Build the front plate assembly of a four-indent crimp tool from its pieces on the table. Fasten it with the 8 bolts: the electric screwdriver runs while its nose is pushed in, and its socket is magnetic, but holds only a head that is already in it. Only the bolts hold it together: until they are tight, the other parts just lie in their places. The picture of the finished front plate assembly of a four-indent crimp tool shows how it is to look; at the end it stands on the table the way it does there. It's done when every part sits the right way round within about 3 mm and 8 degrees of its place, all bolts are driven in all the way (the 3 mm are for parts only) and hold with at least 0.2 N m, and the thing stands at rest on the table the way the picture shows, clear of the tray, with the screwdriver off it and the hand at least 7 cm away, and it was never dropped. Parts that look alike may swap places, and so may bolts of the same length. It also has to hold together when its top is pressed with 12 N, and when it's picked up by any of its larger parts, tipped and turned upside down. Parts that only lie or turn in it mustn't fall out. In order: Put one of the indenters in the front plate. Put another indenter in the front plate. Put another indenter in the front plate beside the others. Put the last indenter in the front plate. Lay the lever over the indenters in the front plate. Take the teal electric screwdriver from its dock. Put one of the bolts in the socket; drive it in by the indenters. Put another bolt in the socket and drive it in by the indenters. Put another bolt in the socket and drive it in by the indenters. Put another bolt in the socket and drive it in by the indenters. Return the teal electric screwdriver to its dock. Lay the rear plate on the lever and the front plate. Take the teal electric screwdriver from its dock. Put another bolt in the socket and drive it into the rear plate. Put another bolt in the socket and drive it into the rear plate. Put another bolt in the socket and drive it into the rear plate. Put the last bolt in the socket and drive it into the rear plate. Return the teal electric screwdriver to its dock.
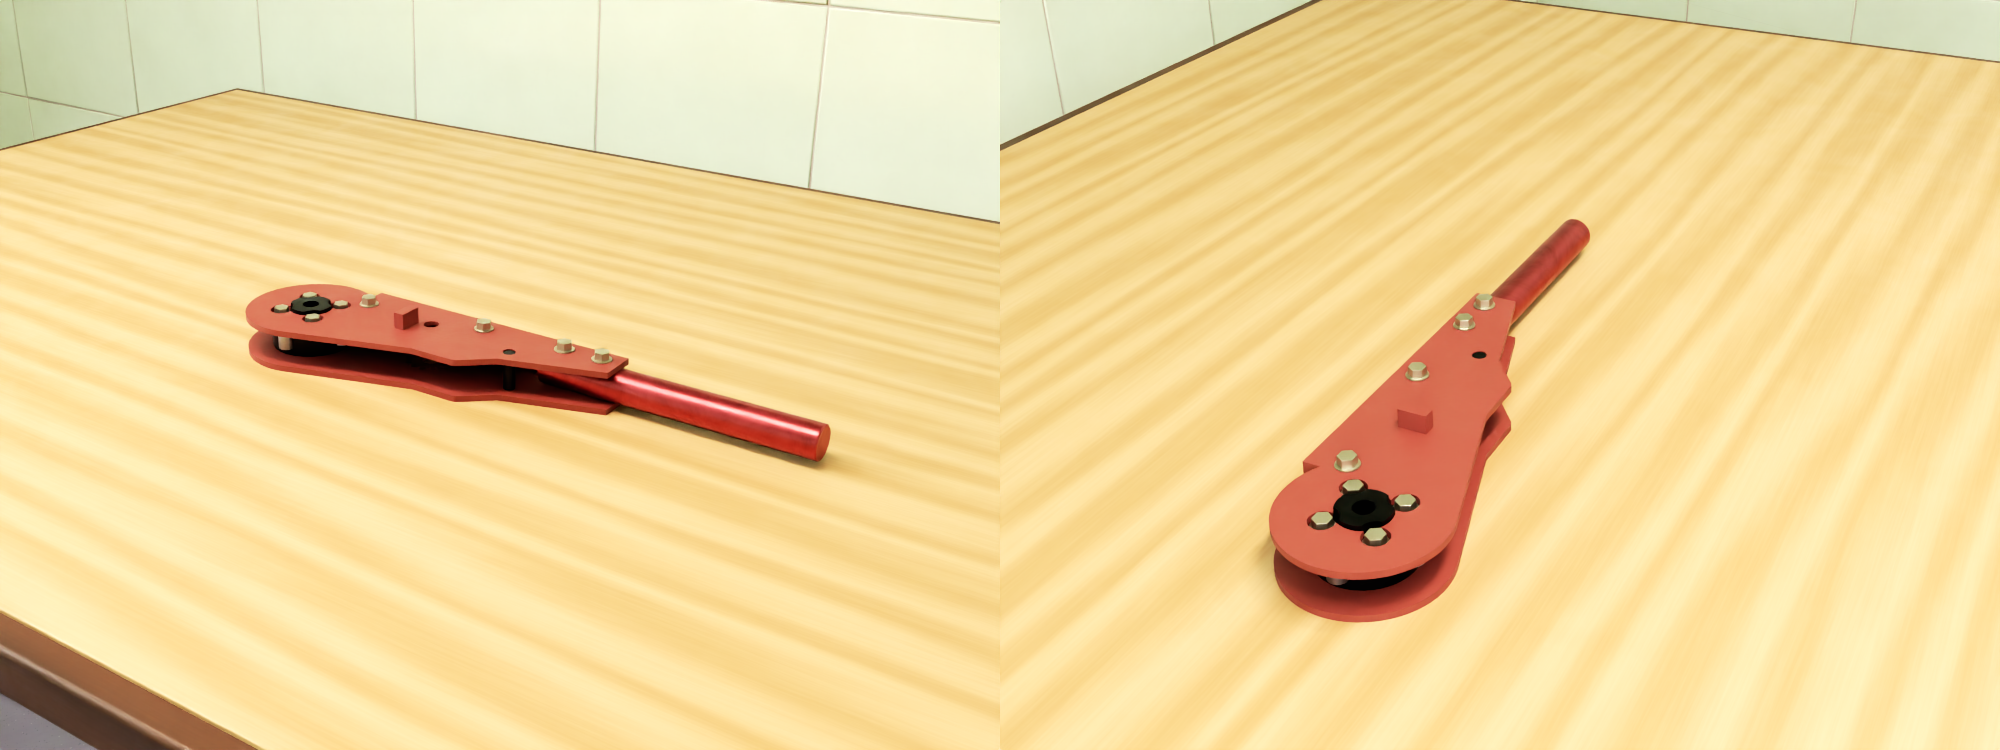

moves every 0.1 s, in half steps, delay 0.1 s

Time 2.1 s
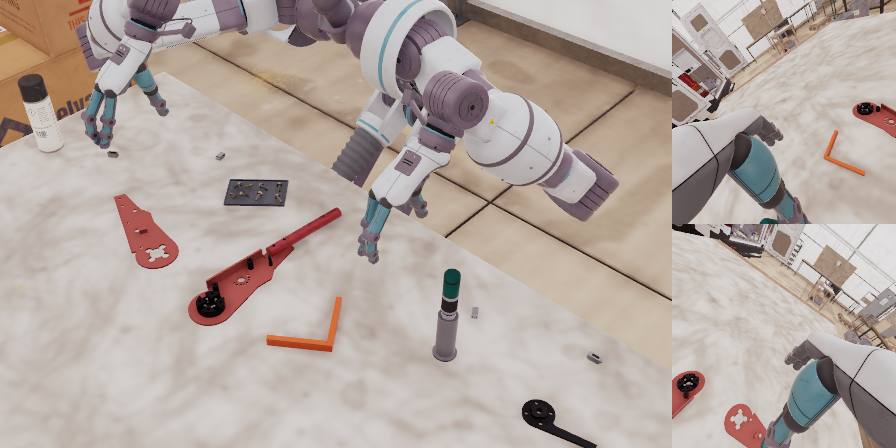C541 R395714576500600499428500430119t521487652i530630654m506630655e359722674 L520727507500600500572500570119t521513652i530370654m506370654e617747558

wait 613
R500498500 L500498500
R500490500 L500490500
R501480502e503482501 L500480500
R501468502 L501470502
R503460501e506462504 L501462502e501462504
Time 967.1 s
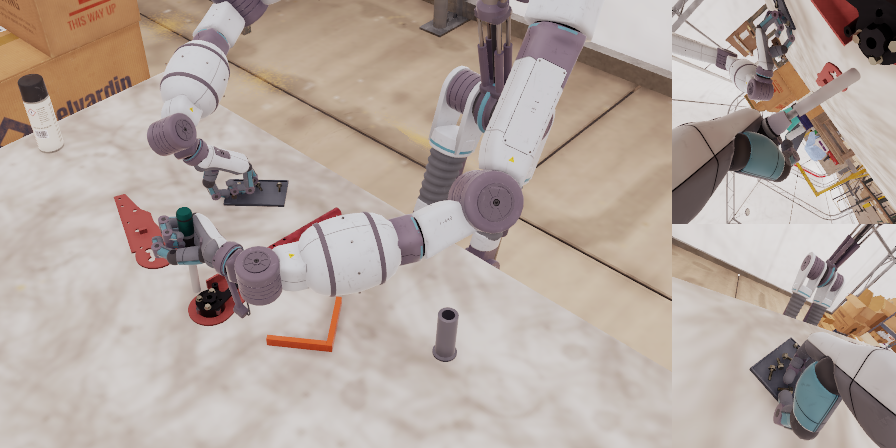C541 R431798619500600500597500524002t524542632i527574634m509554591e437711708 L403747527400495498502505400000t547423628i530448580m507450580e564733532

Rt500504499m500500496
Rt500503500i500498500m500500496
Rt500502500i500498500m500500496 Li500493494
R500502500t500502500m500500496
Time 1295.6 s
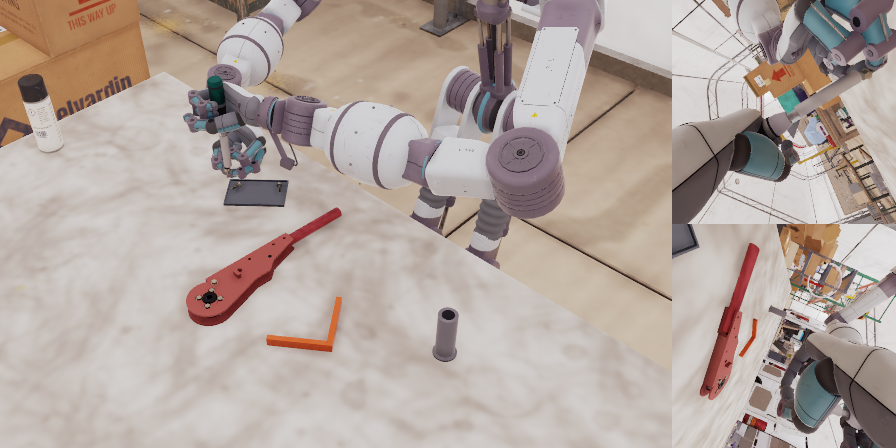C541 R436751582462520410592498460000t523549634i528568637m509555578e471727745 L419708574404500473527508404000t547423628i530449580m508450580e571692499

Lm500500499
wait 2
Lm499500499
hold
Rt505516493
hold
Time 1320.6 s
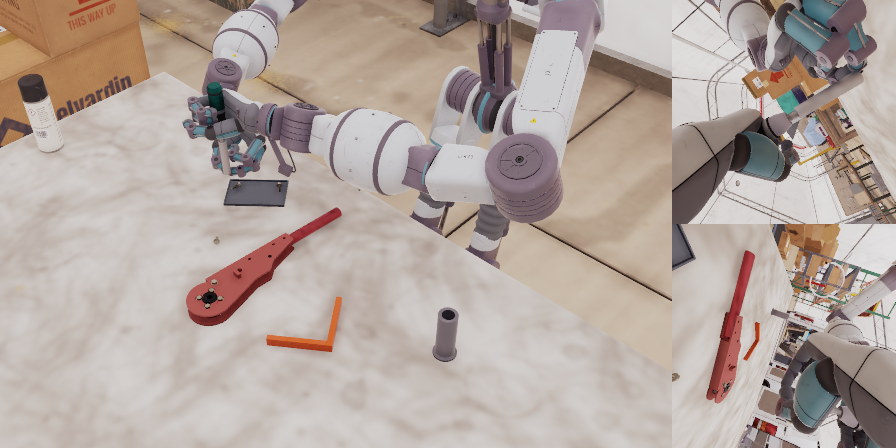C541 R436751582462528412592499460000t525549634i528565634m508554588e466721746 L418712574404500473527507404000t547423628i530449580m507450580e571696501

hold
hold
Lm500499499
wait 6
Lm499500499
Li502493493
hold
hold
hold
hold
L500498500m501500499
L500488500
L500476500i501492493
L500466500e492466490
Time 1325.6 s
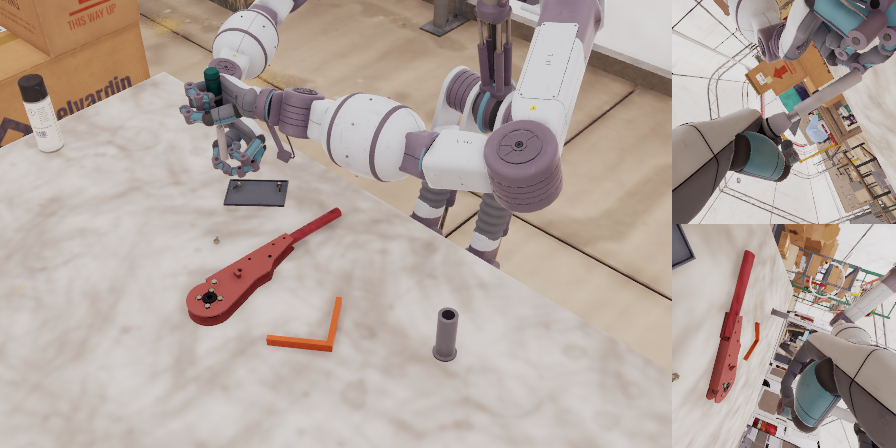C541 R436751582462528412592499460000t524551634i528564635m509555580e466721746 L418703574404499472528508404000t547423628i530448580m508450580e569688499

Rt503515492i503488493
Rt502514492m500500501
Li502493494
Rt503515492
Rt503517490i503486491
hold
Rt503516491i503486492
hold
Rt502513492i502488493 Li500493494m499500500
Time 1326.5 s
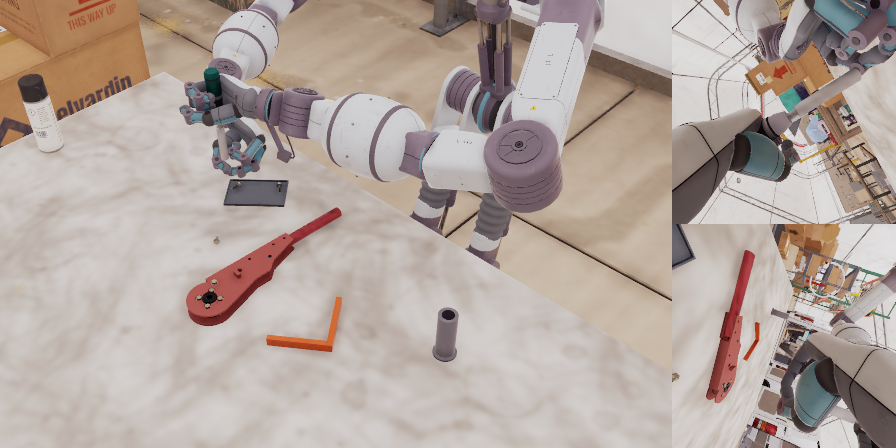C541 R436751582462528412592499460000t524551634i528564635m509555581e466721746 L418703574404499472528508404000t547423628i531449580m508450580e569688499

Rt502513493i502489494
Rm500500501
Rt502512493i500490494
Rt501509495i498493496m500500502
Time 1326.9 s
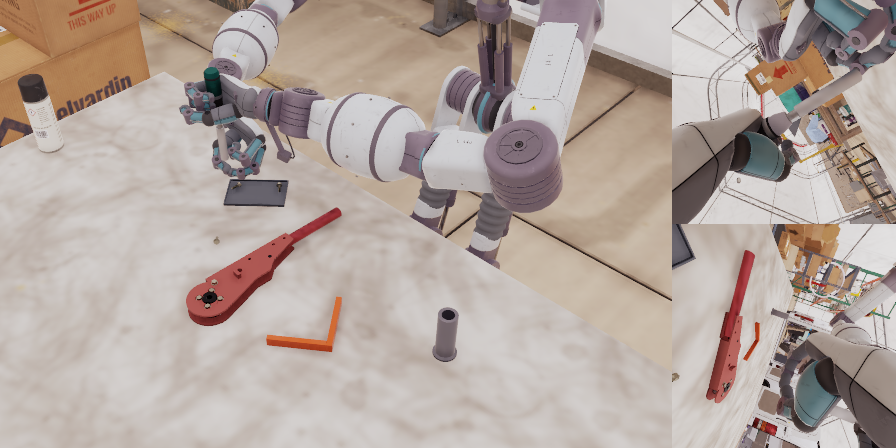C541 R436751582462528412592499460000t524551634i532563635m509555582e466721746 L418703574404499472528508404000t547423628i530448580m507450580e569688499

hold
Rt502511494i498492496m500500502
Rt503514492i502489493m500500501
Rt503514492m500500499 Lm501499499
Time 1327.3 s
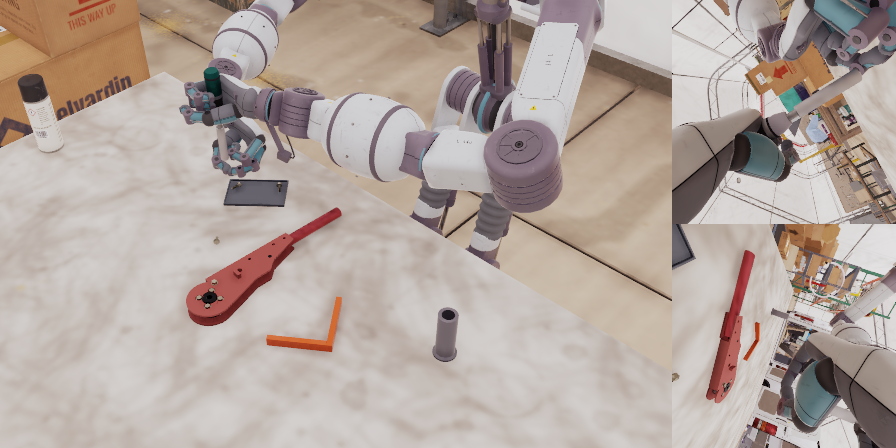C541 R436751582462528412592499460000t524551634i528564635m509555584e466721746 L418703574404499472528508404000t547423628i530448580m507450580e569688499

Ri502489494m500500499
Rt503516491i503487492m500500499
Rt503514492i502489493m500500499
Rt502511494i500491495 Lm500500499
Rt503512493i502489494m500500501
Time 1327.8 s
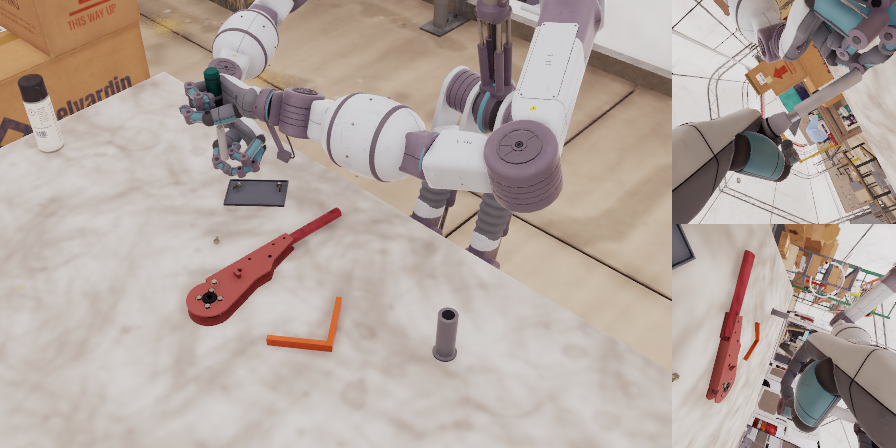C541 R436751582462528412592499460000t523551634i528565635m509555582e466721746 L418703574404499472528508404000t547423628i530448580m508450580e569688499

Rt503515491i502487492m500499500
Rm500500499
Rt502513493i502489494m500500499
Rt503513493
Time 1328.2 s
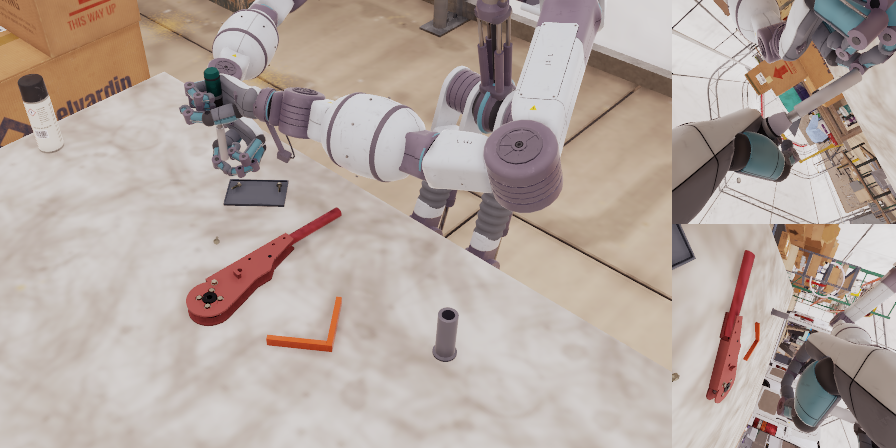C541 R436751582462528412592499460000t523551634i528565635m509555582e466721746 L418703574404499472528508404000t547423628i530448580m508450580e569688499

Rt503512493i501490494m500500501 Lm499500499
Rt502508496i498494497 Li501493493
Rt501509495m500500502
Rt501510495i497493496
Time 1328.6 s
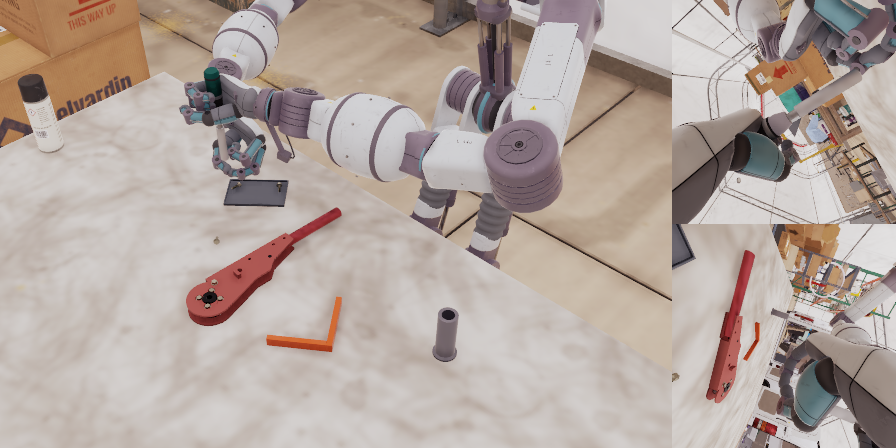C541 R436751582462528412592499460000t524551634i530565635m509555583e466721746 L418703574404499472528508404000t547423628i530449580m507450580e569688499

Rt502510494i500492495
Rt502511494i501491495
Rt503513493i502489494
Rt503514492i502488493m500500499 Lm501500499
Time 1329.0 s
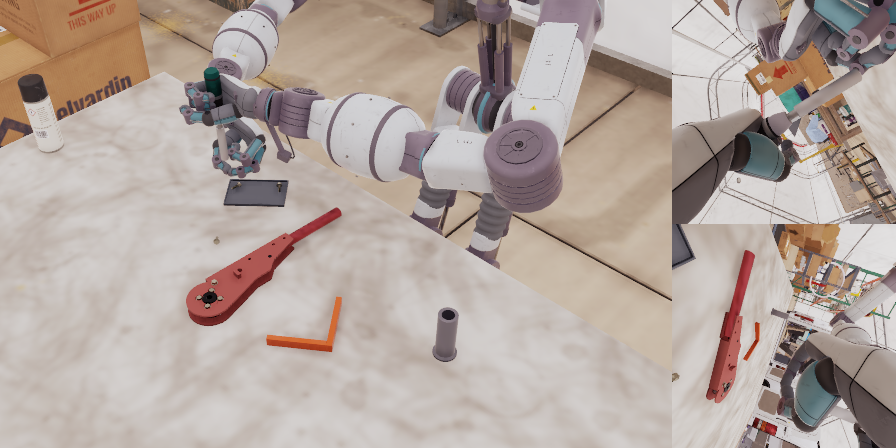C541 R436751582462528412592499460000t523551634i528565635m509555584e466721746 L418703574404499472528508404000t547423628i530449580m507450580e569688499

Rt503513493i502489494
Rt503512493
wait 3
Li502492494
hold
Lm500499500
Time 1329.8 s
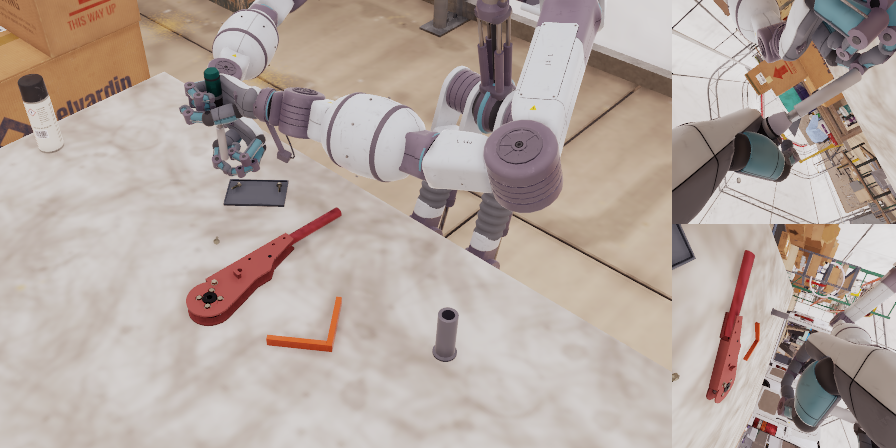C541 R436751582462528412592499460000t523551634i528565635m509555583e466721746 L418703574404499472528508404000t547423628i530448580m508450580e569688499

hold
hold
Li500493494m499499499
hold
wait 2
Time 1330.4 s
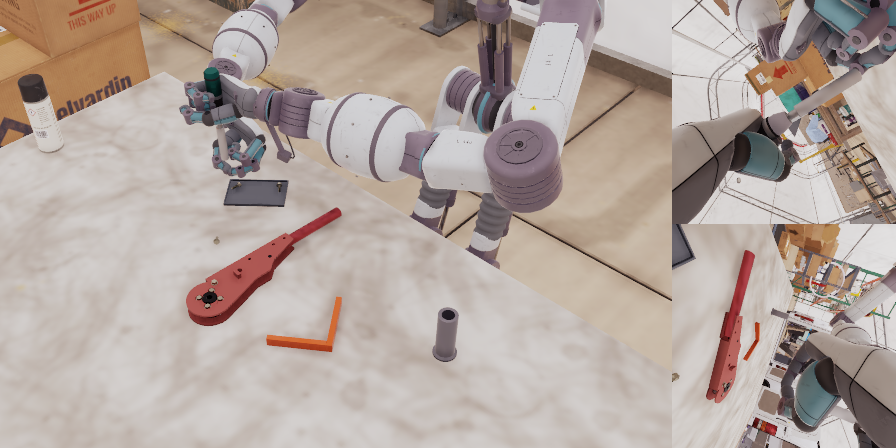C541 R436751582462528412592499460000t523551634i528565635m509555583e466721746 L418703574404499472528508404000t547423628i530448580m507450580e569688499

Lm500500499
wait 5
Lm501500499
hold
hold
hold
Li501493493
hold
hold
hold
hold
Lm499500499
hold
hold
R499502498502498499500t503510494i502491495m500500499 L505500496
R497508497510496498500t503512493i502490494 L514506491499498498500e511496494
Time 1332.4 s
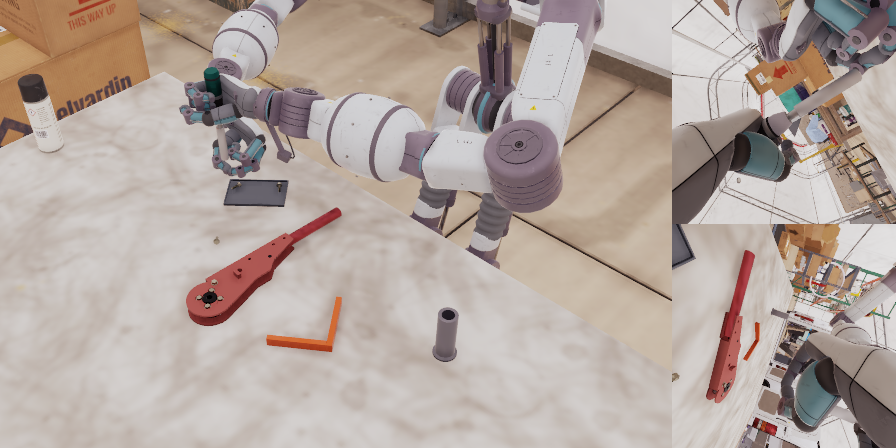C541 R436751582462528412592499461000t523551634i528565635m509555583e466721745 L418703574404499472528508404000t547423628i530448580m507450580e570688499

R492514495520492497500t502510494i501491495 L524514480501492497500e522498490
R487520494530490495500t503513492i502488493 L538522466502488499500e536500487
R486524492534490494500t503512493i502489494m500500501 L551528455500484500500m501500499
R486524492536488493500t502506496i501495497m500500503 L563534446500480500500
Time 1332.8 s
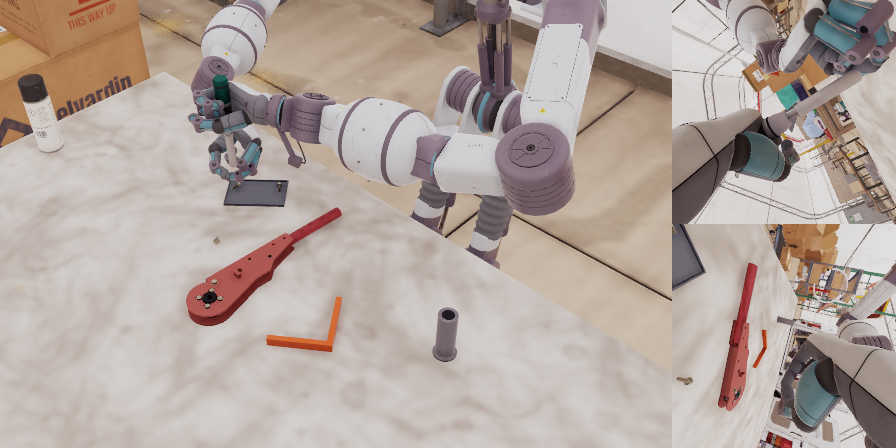C541 R434756581468545416594503466000t523551634i528565635m509555582e454713741 L426708567406499465535508407000t547423628i530448580m507450580e577689496

R488524492538488492500t502500499i500501500m500499509 L572536441501478497500e572514486
R488524490538488492500t501494500i498507501m500499509 L575536437501478497500e576512486
R488526490538490492500t501498500i499503501m500500507 L575536437500478500500m500499499e576512491
R488528490538490492500t501495499i499505500 L575542439500476500500
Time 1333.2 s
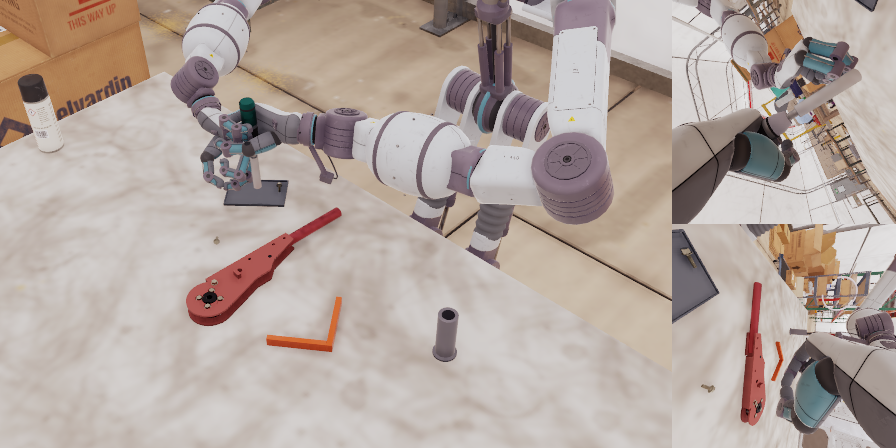C541 R432762580478566428597506475000t524547634i528569636m509554592e445710730 L441715554413500451549508413000t547423628i530448580m508450580e592692494

R487526488538488494500t500498500i499502500 L576540441500476500500e574518498
R487526488538488494500t500496500i499504500 L574536442500476500500
R487526488538488492500t500498500i500502500 L572534441500478500500e568512500
R487526488538490492500t500498500i500502500 L570536443502478499500
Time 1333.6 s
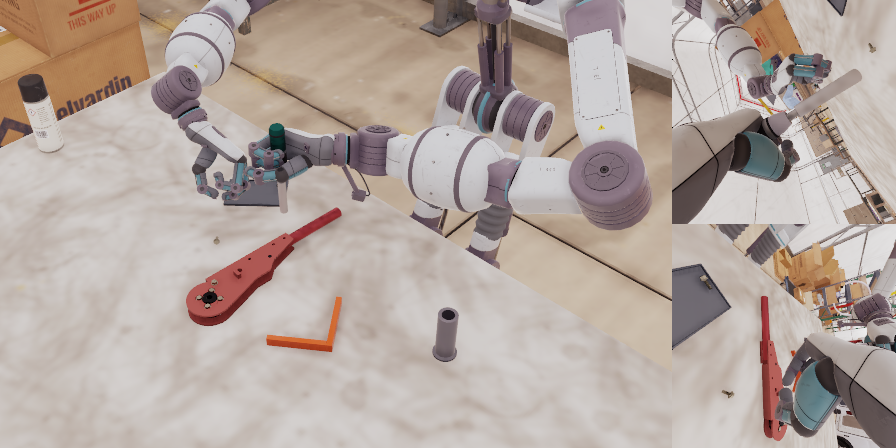C541 R429769579486583446599507485000t524544633i527573636m509554593e439710715 L457723542422499438562508422000t547423628i530448580m508450580e608696494

R487528488538490492500t500498500i500502500 L567534445502478499500e559510503
R486528486538490494500 L557530453500480500500i501492494m499500500
R486528486538488494500t500498500 L546524463499484498500
R489528487538488494500i500501500 L532518473499488498500
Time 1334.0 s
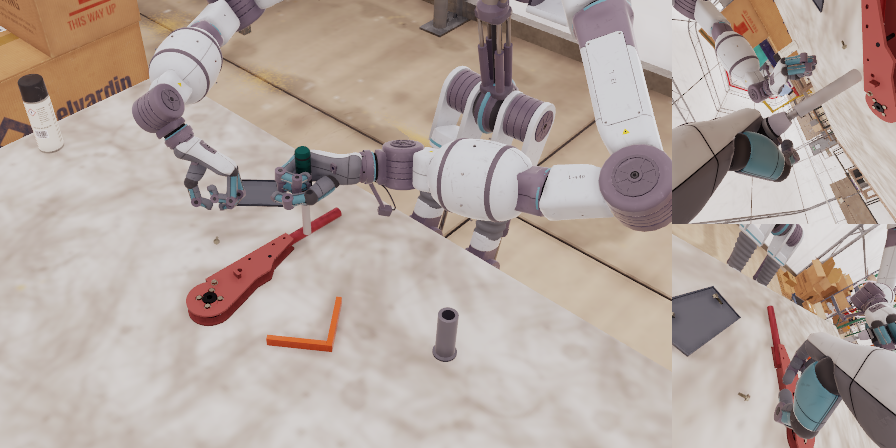C541 R427775577494595468600505494002t524542633i527574636m509554593e435711697 L469729532430499428572508431000t547423628i530448580m507450580e619698495

R489530487536488493500t500498500i500501500 L520510484
R489532487536490493500 L508504493502496499500
R489536489534490494500i500501500 Le497496499
R493546492526492496500 Lm500499499
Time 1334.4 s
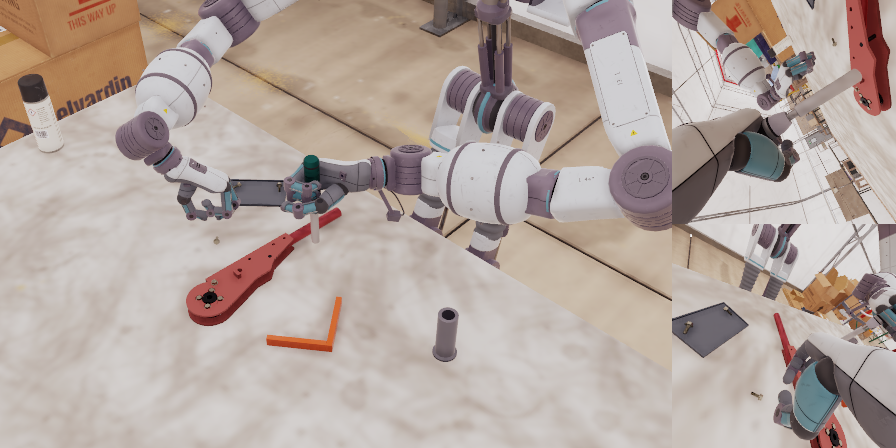C541 R424781576500600492600500502004t524541633i527575636m509554593e433711678 L472731530433500426574508433000t547423628i530448580m507450580e621698495

R498550494518494497500 L500500500
R501542497
R502526499 Lm501500499
hold
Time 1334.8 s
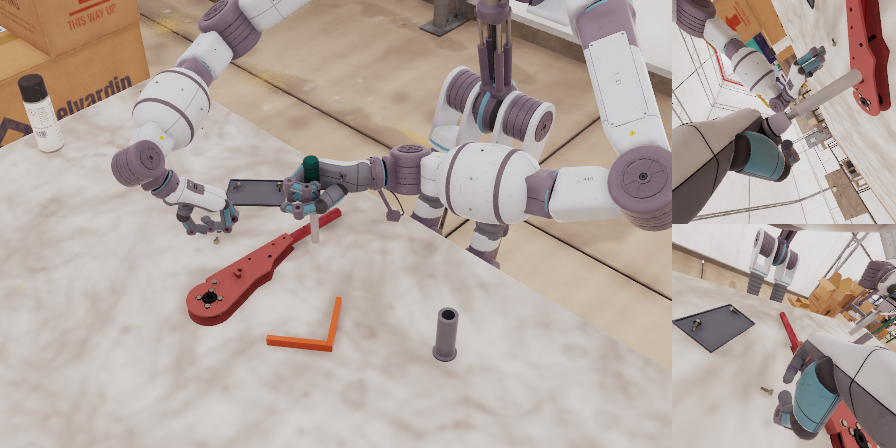C541 R424789576501600500600498505004t524541633i527576636m509554593e435713670 L472731529433500426574508433000t547423628i530448580m507450580e621698495

hold
R502500499
hold
hold
Li501493493
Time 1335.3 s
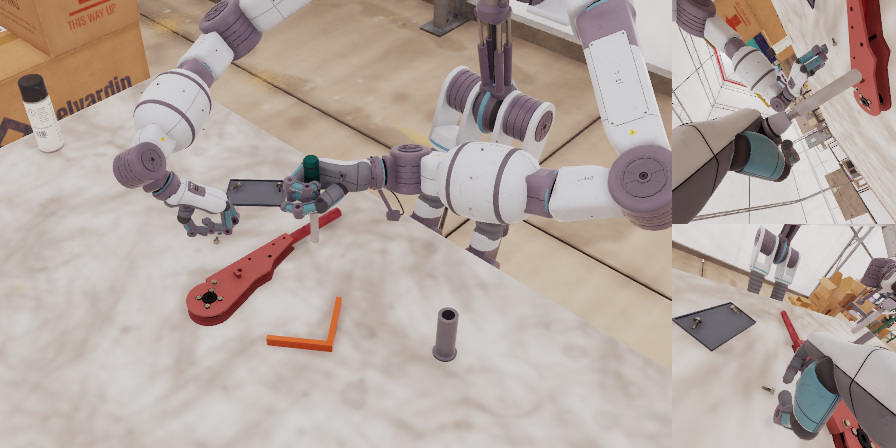C541 R424790576501600500600499505004t524541633i527576636m509554593e435713670 L472731530433500426574508433000t547423628i530448580m508450580e621698495

R500500500
hold
hold
Lm499500499
hold
hold
hold
hold
hold
hold
Lm501499499
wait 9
Lm499500499
hold
hold
hold
Li501492494
hold
hold
Lm501500499
hold
hold
hold
hold
R501502502
R503510507 Lm500499500
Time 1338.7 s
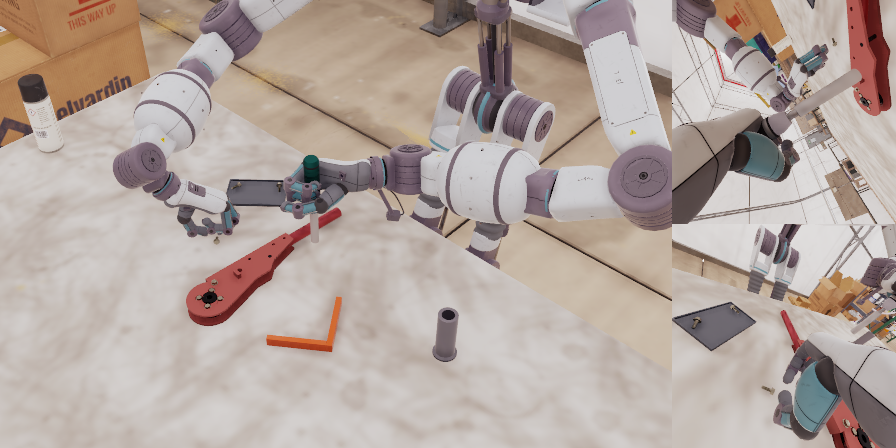C541 R424790576501600500600499505004t524541633i527576636m509554593e435713670 L472731530433500426574508433000t547423628i530448580m508450580e621698495

R504518516
R506524521
R506526521
R506528515
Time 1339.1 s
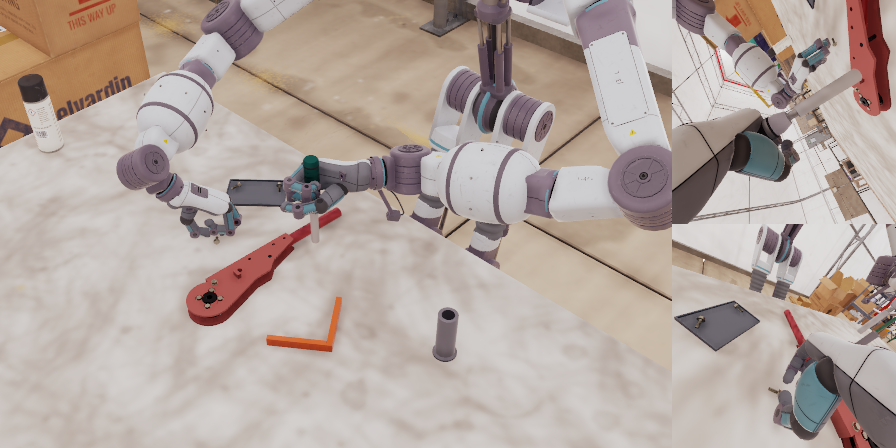C541 R425795579501600500600499505004t524541633i527576636m509554593e436715673 L472731530433500426574507433000t547423628i530448580m508450581e621698495

R505528507501498502500 Li501493493m499500499
R502522499
R501516497500500500500
R500508500 Lm500500499
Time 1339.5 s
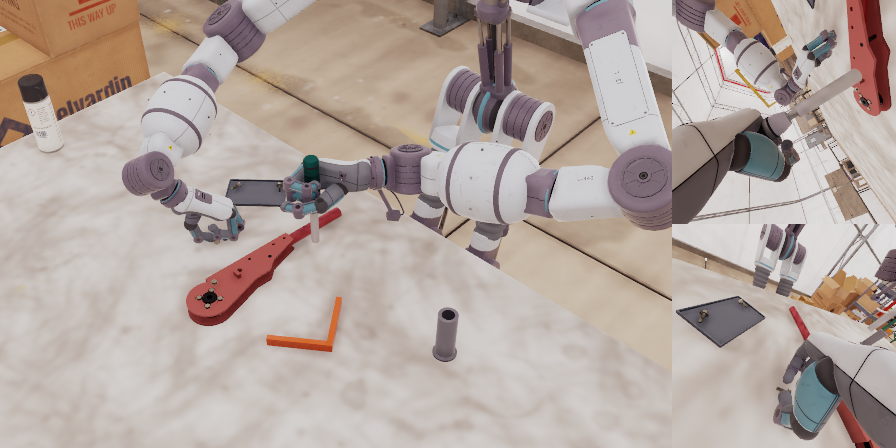C541 R425799580501600500600499506004t524541633i527576636m509554593e437716672 L472731530433500426574508433000t547423628i530448580m507450580e621698495

hold
hold
hold
hold
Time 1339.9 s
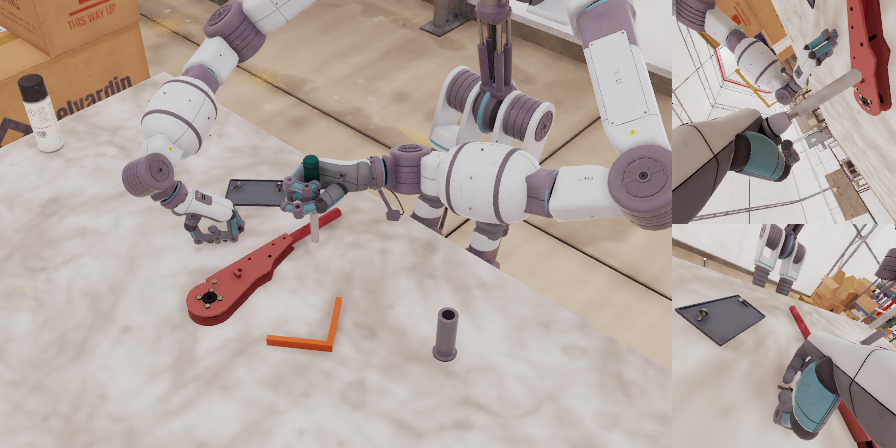C541 R426800580501600500600499505004t524541633i527576636m509554593e437717673 L472731530433500426574508433000t547423628i530448580m507450580e621698495

hold
R500502500
R500504500 Lm501500499
R500506500
R500500500i499501500
hold
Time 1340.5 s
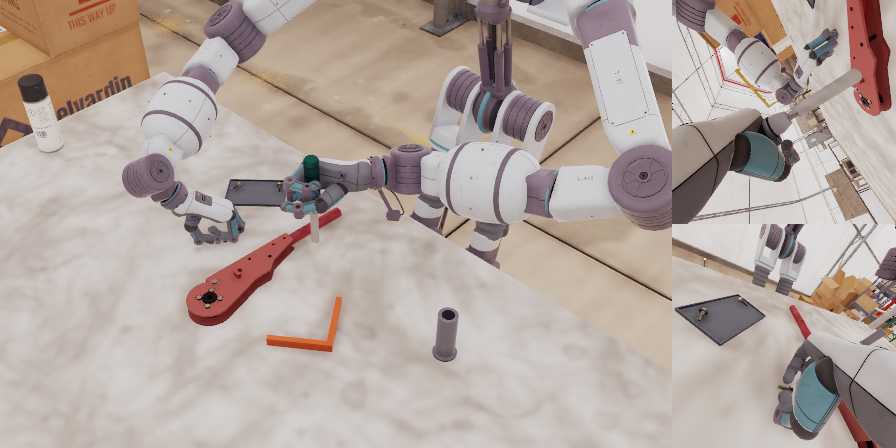C541 R426800580501600500600499505004t524541633i527576635m509554593e437717672 L472731530433500426574508433000t547423628i530448580m508450580e621698495

Lm500499499
hold
hold
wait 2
Rt500501500i500499500
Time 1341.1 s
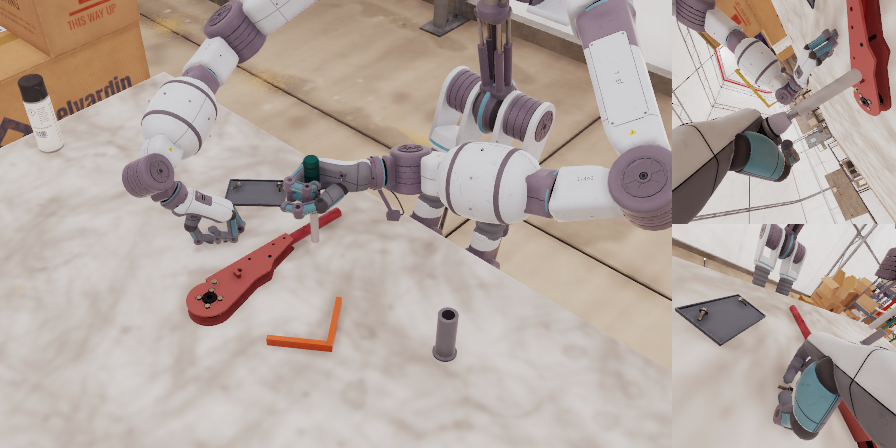C541 R425800580501600500600499505005t524540633i526576635m509554593e437717672 L472731530433500426574508433000t547423628i530448580m508450580e621698495

Lm499500499
Rt500502499i500498499m500500499
Rt500504498i500496498m500500496
Rt501505498i501495498
Rm500500496
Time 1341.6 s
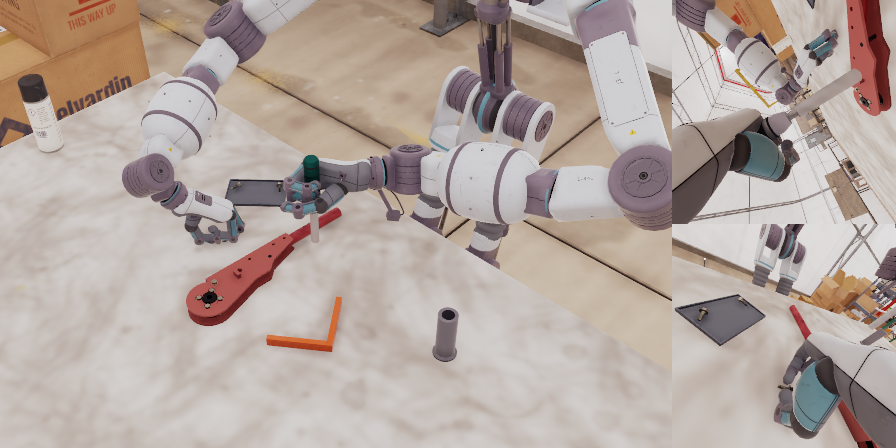C541 R425800580501600500600499505000t525544632i527573634m509554589e437717672 L472731530433500426574508433000t547423628i530448580m507450580e621698495

Rt500503499m500500496
Rt500503500i500498500m500500496
Rm500500496 Li501492494
R500502500t500502500i500498500m500500496
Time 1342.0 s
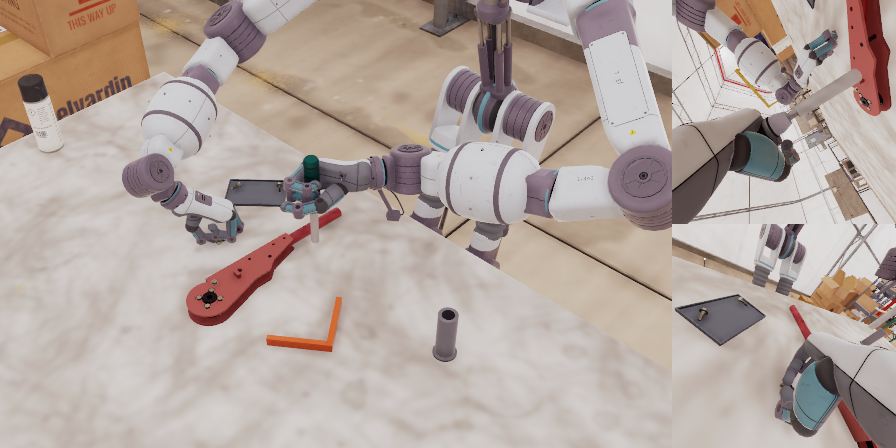C541 R425800580501600500600499505000t525547631i527570633m509554585e437717672 L472731530433500426574508433000t547423628i530448580m507450580e621698495

Rt500501500i500499500m500500496 Lm501499499
Rt500500501i500500501m500500497
R500502500m500501499
Ri500501501m500500502
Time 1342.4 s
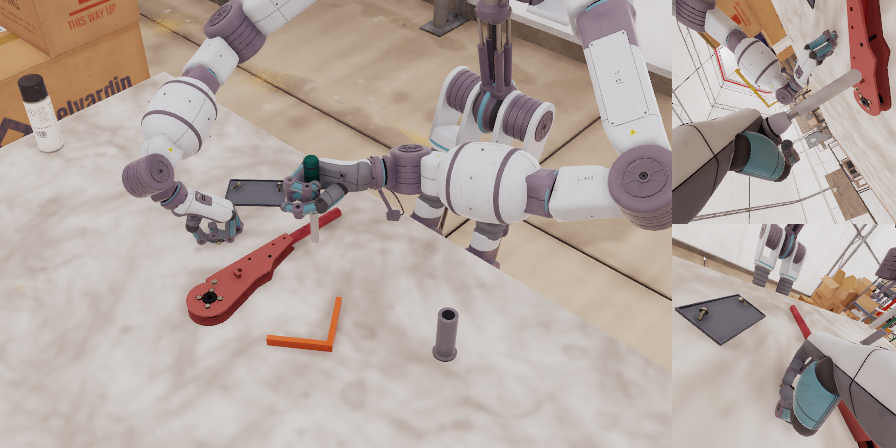C541 R425800580501600500600499505000t525547632i527570634m509555581e437717672 L472731530433500426574508433000t547423628i530448580m508450580e621698495

Rm500500504
Rt500502499i500498499
Rt500504498i500497498m500500499
Rm500500497
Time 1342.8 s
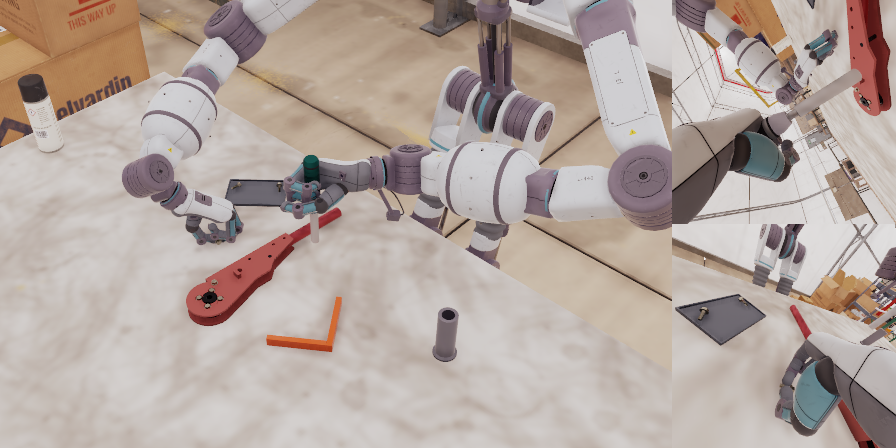C541 R425800580501600500600499505000t525548632i527570634m509555584e437717672 L472731530433500426574507433000t547423628i530448580m508450580e621698495

Ri501497499m500500496
Rt500503499m500501497 Lm499500499
hold
Ri500497499m500501498
